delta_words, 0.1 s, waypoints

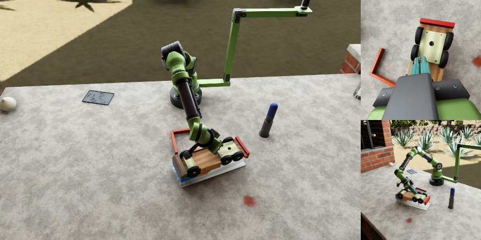R 143 813 645, 38 84 39, 69 3 -72, 6. Camera 1685, 0 71 70, 100 -1 0

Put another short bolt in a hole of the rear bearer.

R down 5 close 6
